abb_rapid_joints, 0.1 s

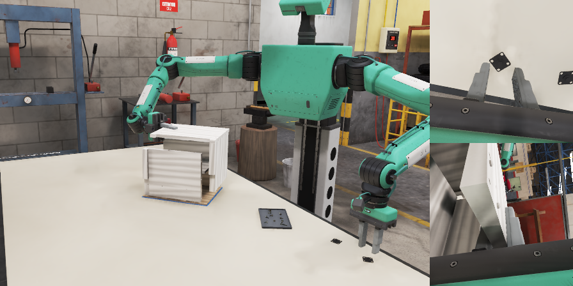R joints 90 59 -125 86 17 70 143, 571 -263 246, -2 100 -1, 1 1 100, 12. L joints 64 63 -87 82 81 -68 3, 581 499 43, 0 0 -100, -30 -95 0, 32. Torso joints 674. Base. Camera 1601 790 559, -75 -62 -24, -64 77 2
T_ROB_R: MoveAbsJ [90.2,59.1,-125.3,85.8,16.9,69.7,142.8], vmax, fine, tool0;
T_ROB_R: g_MoveTo 12.0;
T_ROB_L: MoveAbsJ [64.4,63.4,-87.0,82.2,81.0,-68.4,2.7], vmax, fine, tool0;
T_ROB_L: g_MoveTo 31.8;
Set_torso [674.2];
Set_base [0.0,0.0,0.0];

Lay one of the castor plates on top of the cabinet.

T_ROB_R: MoveAbsJ [87.2,58.0,-124.8,81.7,17.9,73.0,141.4], vmax, fine, tool0;
T_ROB_R: g_MoveTo 0.0;
T_ROB_L: MoveAbsJ [64.4,63.5,-87.0,82.3,81.0,-68.3,2.8], vmax, fine, tool0;
Set_base [0.0,-0.1,0.0];
